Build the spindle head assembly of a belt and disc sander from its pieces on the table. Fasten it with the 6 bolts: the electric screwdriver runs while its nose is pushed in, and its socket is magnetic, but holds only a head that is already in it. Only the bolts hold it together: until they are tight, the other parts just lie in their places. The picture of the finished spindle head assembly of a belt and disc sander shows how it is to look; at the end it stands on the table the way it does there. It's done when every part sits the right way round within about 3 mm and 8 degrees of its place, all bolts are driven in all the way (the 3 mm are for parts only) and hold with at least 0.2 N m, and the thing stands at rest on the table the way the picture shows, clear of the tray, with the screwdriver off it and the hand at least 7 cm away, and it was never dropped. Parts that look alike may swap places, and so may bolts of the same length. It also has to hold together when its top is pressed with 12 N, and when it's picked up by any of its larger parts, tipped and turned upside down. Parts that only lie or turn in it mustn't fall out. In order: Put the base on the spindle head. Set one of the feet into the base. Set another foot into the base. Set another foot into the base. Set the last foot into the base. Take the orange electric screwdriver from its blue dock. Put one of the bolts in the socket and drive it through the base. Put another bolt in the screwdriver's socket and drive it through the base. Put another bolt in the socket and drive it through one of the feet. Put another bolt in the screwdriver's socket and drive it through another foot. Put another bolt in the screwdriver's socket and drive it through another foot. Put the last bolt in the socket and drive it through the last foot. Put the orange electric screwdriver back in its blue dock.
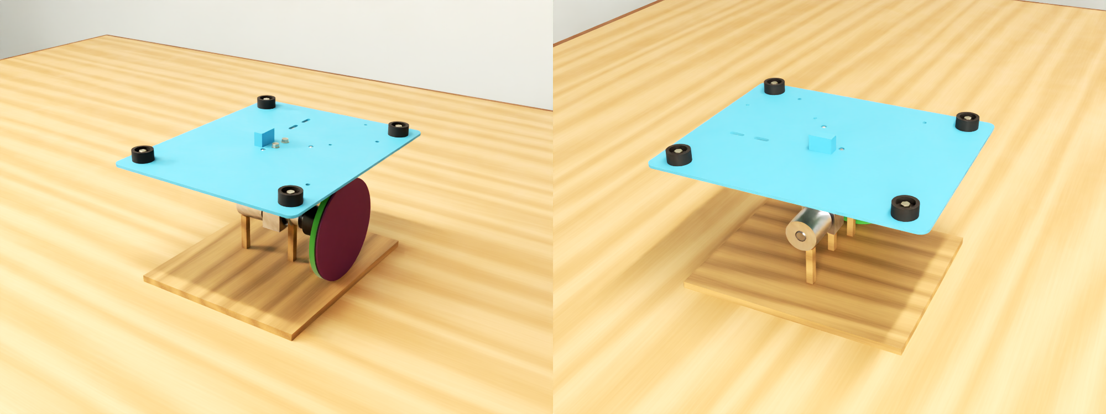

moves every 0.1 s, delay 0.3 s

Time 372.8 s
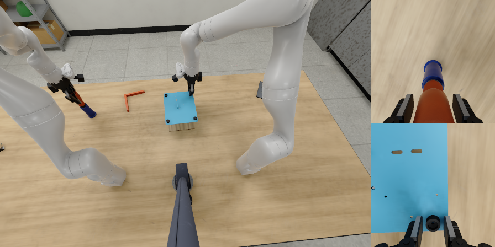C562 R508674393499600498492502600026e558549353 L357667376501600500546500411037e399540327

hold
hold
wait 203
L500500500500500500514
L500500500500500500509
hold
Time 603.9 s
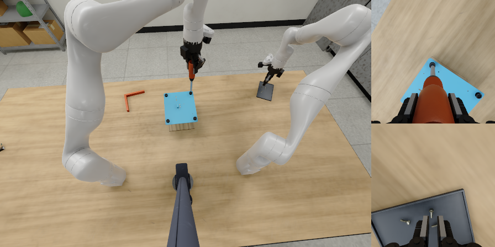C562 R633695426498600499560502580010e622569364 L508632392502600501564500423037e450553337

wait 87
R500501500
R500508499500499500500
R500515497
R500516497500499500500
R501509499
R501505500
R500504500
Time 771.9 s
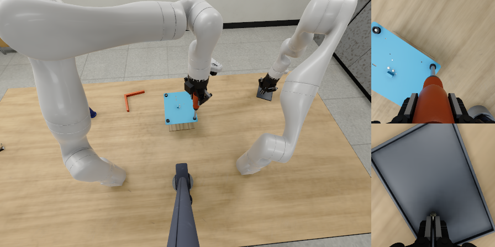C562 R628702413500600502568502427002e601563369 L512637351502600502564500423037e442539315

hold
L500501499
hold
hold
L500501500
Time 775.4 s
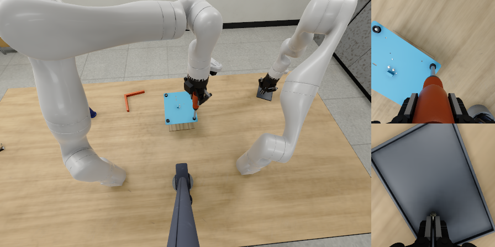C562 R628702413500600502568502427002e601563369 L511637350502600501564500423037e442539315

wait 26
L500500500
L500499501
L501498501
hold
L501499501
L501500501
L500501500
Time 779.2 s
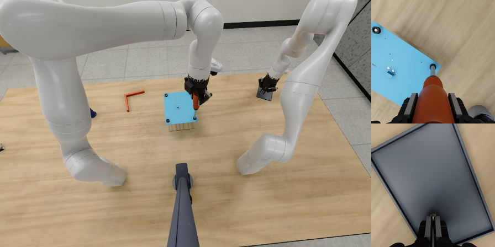C562 R628702413500600502568502427002e601563369 L512637351502600501564500423037e442539315

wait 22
L500500500
L500499500
L500498500
L499498500
hold
L500499500
L500500500
L500501500
hold
hold
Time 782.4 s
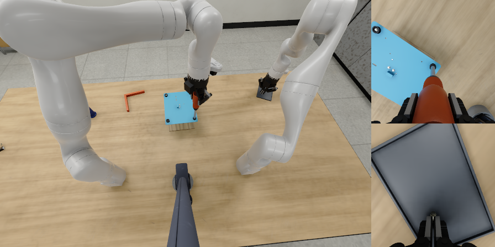C562 R628702413500600502568502427002e601563369 L512637351502600501564500423037e442539315

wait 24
L500502500
L500504500
L500505500
L500505500
L500505500
L500505500
L500506500
hold
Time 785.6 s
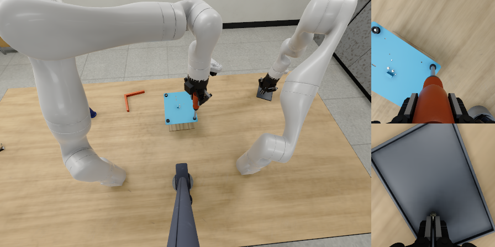C562 R628702413500600502568502427002e601563369 L512638351502600501564500423037e442539315

L500506500
hold
hold
L500506500
hold
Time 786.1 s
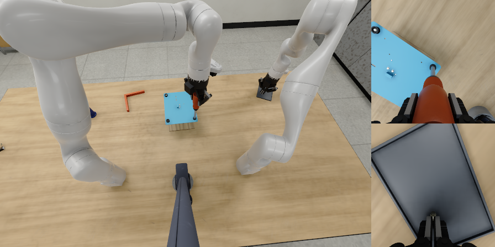C562 R628702413500600502568502427002e601563369 L512638351502600501564500423037e442539315

hold
hold
L500506500
hold
hold
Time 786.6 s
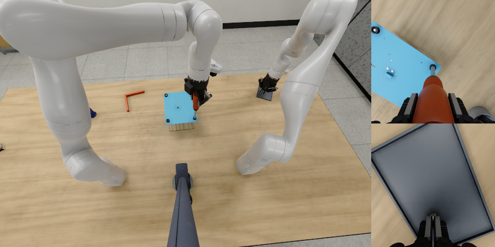C562 R628702413500600502568502427002e601563369 L512638351502600501564500423037e442539315

L500506500
hold
hold
hold
hold
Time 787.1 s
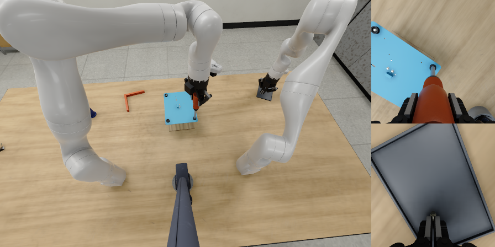C562 R628702413500600502568502427002e601563369 L512638351502600501564500423037e442539315

hold
hold
L500506500
hold
hold
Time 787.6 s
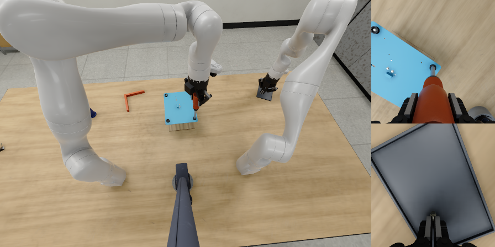C562 R628702413500600502568502427002e601563369 L512638351502600501564500423037e442539315

L500506500
hold
hold
L500506500
hold
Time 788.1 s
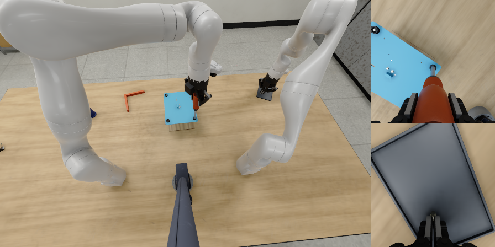C562 R628702413500600502568502427002e601563369 L512639351502600501564500423037e443539315

hold
L500507500
hold
L500506500
hold
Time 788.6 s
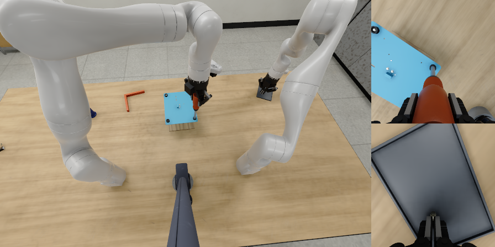C562 R628702413500600502568502427002e601563369 L512639351502600501564500423037e443539315

hold
hold
L500506500
hold
hold
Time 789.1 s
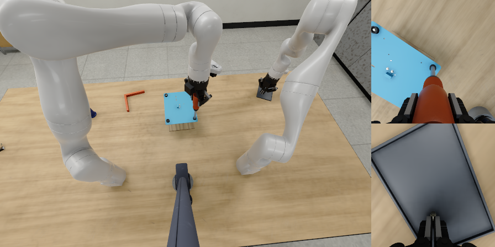C562 R628702413500600502568502427002e601563369 L512639351502600501564500423037e443539315

L499506500
hold
L500506500
L500506500
hold
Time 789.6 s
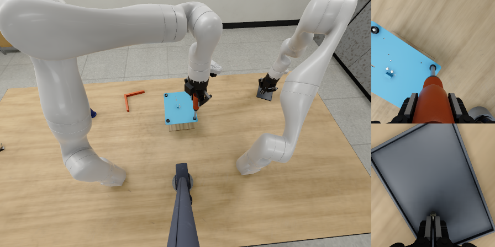C562 R628702413500600502568502427002e601563369 L512639351502600501564500423037e443539315

L500507500
hold
L500506500
hold
hold
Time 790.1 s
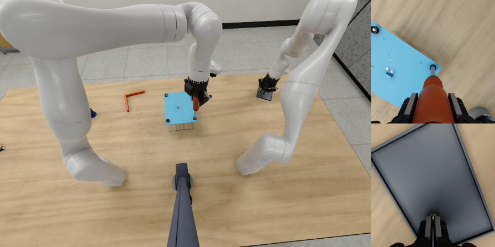C562 R628702413500600502568502427002e601563369 L512639351502600501564500423037e443539315

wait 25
R500493500 L499504500
R500484500 L499500500
R498468500501499499500 L499497500
R495457498501497499500 L500497500
R489449497502494498500 L500498499
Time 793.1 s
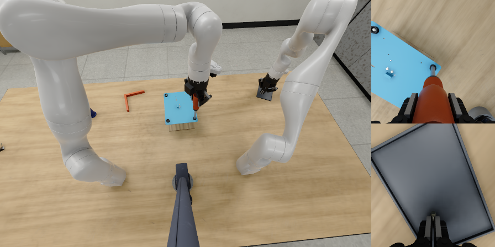C562 R628701413500600502568502427002e601563369 L512639351502600501564500423037e443539315

R485449496502491497500
R479454496504488496500
R476461496506485495500 L500497500
R473471495507483495500
R473478494508483495500 L500496500
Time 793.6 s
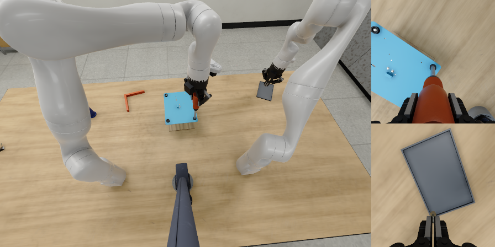C562 R624679412502600505574502433002e593550355 L512638351503600502564500423037e442539315

R474484493508483495500
R473488494508483496500
R472490493508483497500
R472492492509483498500 L500499500
R472495493510483498500 L500498500
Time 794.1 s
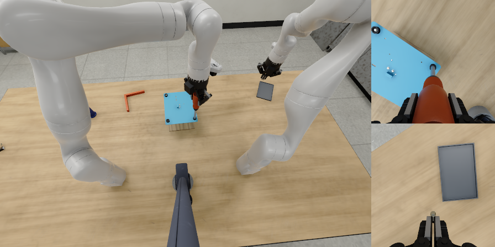C562 R611664409508598520591501458002e584538336 L512637351502600501564500423037e442539315

R473497493509483499500 L500497500
R474497493509484499500
R475498493508485500500 L500498501
R476499494508486501500e513498484 L500498501
R478499495507487501500
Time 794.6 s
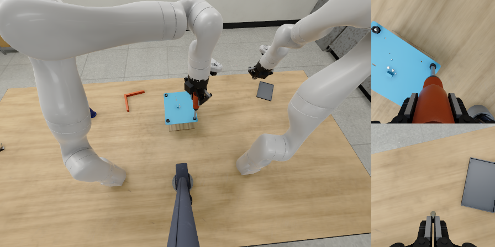C562 R596661406504593537599501488002e583533321 L512637351502600501564500423037e442539315

R480499496507487501500 L500498500
R481500496506488502500
R481499497506489502500 L500498500
R481499497506489502500 L500498500
R482499497505488502500 L500498500
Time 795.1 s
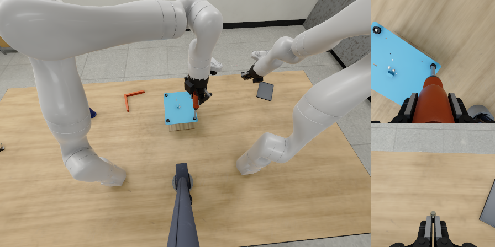C562 R584660403493587549599500514002e587531312 L512636351502600501564500423037e442539315

R481499496506488503500 L500498500
R480499495506488503500 L500498500
R478499495507487504500
R474499495507485505500 L500497500
R471499495508484505500
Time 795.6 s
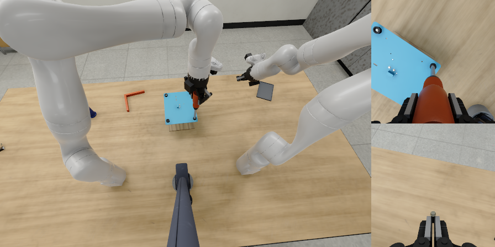C562 R575660401480581555594500534002e600533309 L511636351502600501564500423037e442539315

R470499495508483506500 L500497501
R471500494507482506500 L500493501
R472500493507482507500 L500485500
R472499492507483507500 L495475505
R471499492506483507500 L487468515
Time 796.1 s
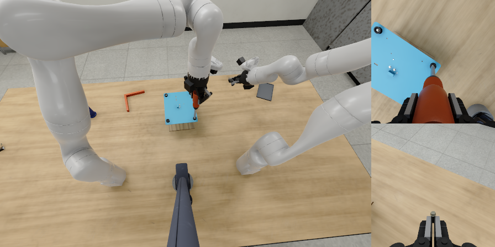C562 R561659398459571557581500558002e627543312 L511635351502600501564500423037e442539315

R470499492506482507500 L478464526
R471499492505482508500 L474464532
R471499492504483509500 L473467535
R471499491504483509500 L473472536
R471499491504483509500 L474478534
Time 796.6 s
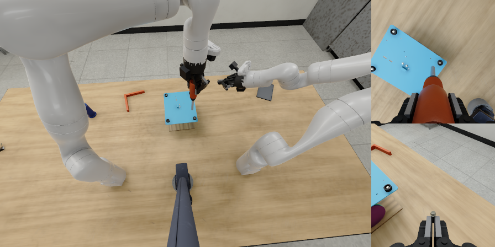C562 R546659395435559548559499581002e650564322 L507622357502600502564500423037e438537314

R472499491503483509500 L476484532
R471499491503482509500 L482495525
R470498491502482509500 L489507514
R469498491501483509500 L495511505
R468500491501483509500 L498506501
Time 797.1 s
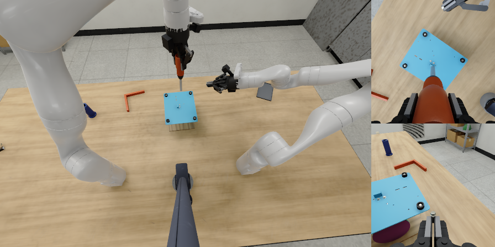C562 R531658391414543528531500595002e663589336 L493608375502600501564499423037e435539320

R468500491501483509500
R467499490500483509500
R465498490499483509500
R461499489498485508500
R464500491499489506500
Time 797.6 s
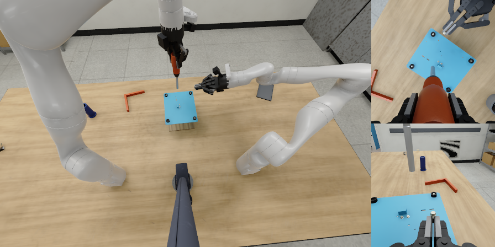C562 R514658386404528500500499600002e661615355 L490611378502600501564500423037e434539321

R473500492
R485500496500499501500
R494500498
L500499500
hold
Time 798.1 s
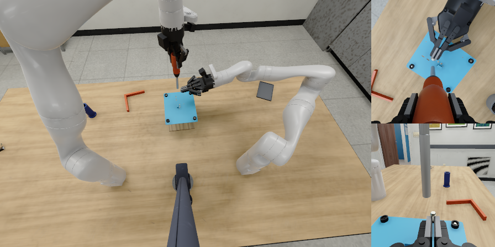C562 R496657381404516478477499597002e647631374 L490611378502600501564500423037e434539321

R500500500
hold
hold
hold
hold
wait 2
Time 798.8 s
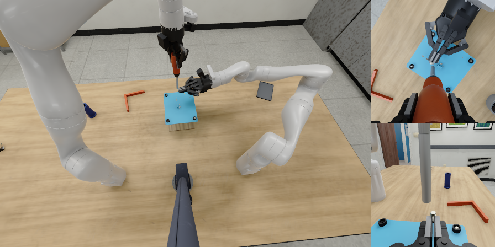C562 R495657381404516478477499597002e646632375 L490611378502600501564500423037e434539321

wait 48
L501500501
L502502504
L503504505
L502505505
L502504503
L501504502
L500503500
hold
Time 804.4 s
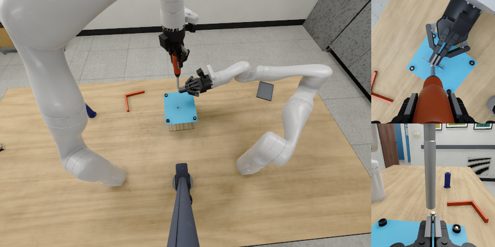C562 R495657381404516478477499597002e646632375 L491613380502600501564500423037e435540323

L500500500500497500500
L500500500500490500500
L500500500500484500500
L500500500500482500500
L500498501500482500500
